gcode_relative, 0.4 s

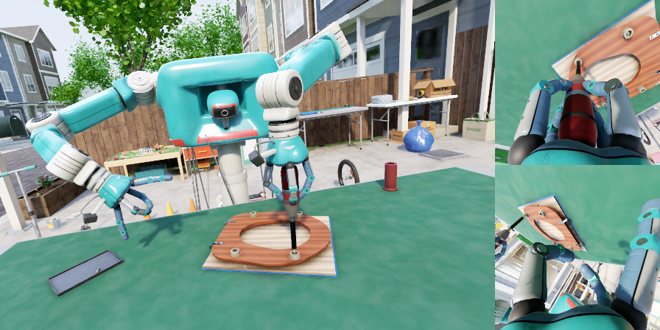R 409 -227 132, -7 70 -71, -99 -10 0, 16, tips 0 -15 111, 96 0 108, 0 15 111, -96 0 108. L 553 104 173, -3 3 -100, -12 -99 -3, 24, tips 0 19 121, 18 0 122, 0 -18 122, -19 0 122. Base. Camera 1055 -23 382, -96 8 -25, 12 99 -12

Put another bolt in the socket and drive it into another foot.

T2 G91 G1 X-1.0 Y0.7 Z-5.0 A0.0 B0.0 C0.0 S9.2
